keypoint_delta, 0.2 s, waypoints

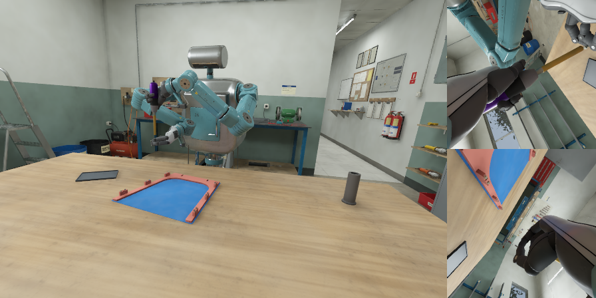R -319 203 882, -92 23 -31, 31 -3 -95, 0, tips 18 40 106, 19 52 108, 6 45 63. L -341 24 857, -87 36 -33, 34 -4 -94, 0, tips 65 -96 79, 21 -32 77, 5 -28 64. Base. Camera 353, 1 24 97, 100 -4 0

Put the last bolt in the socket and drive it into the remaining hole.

R518500499500492493501494494t500505497i501494497m500500501 L501499500500501501500501501t499500501i501500492m499495494 B500500500
